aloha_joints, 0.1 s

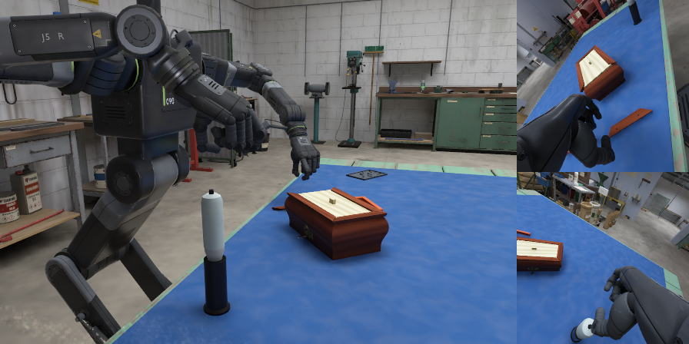R joints 56 94 -48 123 94 -54 26, 383 -335 279, -4 25 -97, 99 17 0, 20, tips 17 23 106, 17 71 108, 7 44 74, -10 40 67, -21 39 60. L joints 76 80 -104 124 72 -30 -4, 343 259 86, 1 0 -100, -64 77 0, 19, tips 17 -23 106, 17 -71 108, 6 -43 74, -10 -40 66, -21 -39 60. Torso joints 307. Base. Camera 649 -895 401, -35 91 -24, 93 36 -1
[1.325, 1.402, -1.816, 2.167, 1.263, -0.528, -0.063, 0.20, 0.017, -0.023, 0.106, 0.017, -0.071, 0.108, 0.006, -0.043, 0.074, -0.010, -0.040, 0.066, -0.021, -0.039, 0.060, 0.973, 1.638, -0.844, 2.148, 1.634, -0.941, 0.455, 0.21, 0.017, 0.023, 0.106, 0.017, 0.071, 0.108, 0.007, 0.044, 0.074, -0.010, 0.040, 0.067, -0.021, 0.039, 0.060, 0.307, 0.000, 0.000, 0.000]

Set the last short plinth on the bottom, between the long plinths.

[1.252, 1.354, -1.830, 2.149, 1.116, -0.455, 0.052, 0.20, 0.017, -0.022, 0.106, 0.017, -0.071, 0.108, 0.006, -0.043, 0.074, -0.010, -0.040, 0.065, -0.021, -0.039, 0.060, 0.973, 1.638, -0.843, 2.148, 1.634, -0.941, 0.455, 0.21, 0.016, 0.023, 0.106, 0.017, 0.072, 0.108, 0.007, 0.044, 0.074, -0.010, 0.040, 0.067, -0.021, 0.039, 0.059, 0.307, 0.000, 0.000, 0.000]
